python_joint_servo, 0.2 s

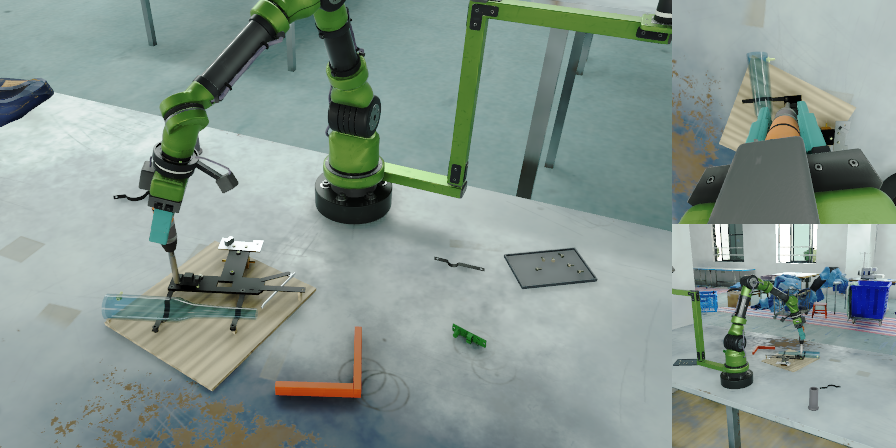R joints 1 19 -18 102 -25 56 38, 418 -173 163, 13 -28 -95, -90 -44 0, 35. Camera 1054 430 787, -73 -33 -60, -41 91 0
arm.servo_j([0.016, 0.326, -0.317, 1.785, -0.436, 0.971, 0.660])
arm.gripper.move(0.035)

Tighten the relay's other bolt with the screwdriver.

arm.servo_j([0.016, 0.333, -0.317, 1.793, -0.431, 0.953, 0.669])
arm.gripper.move(0.025)
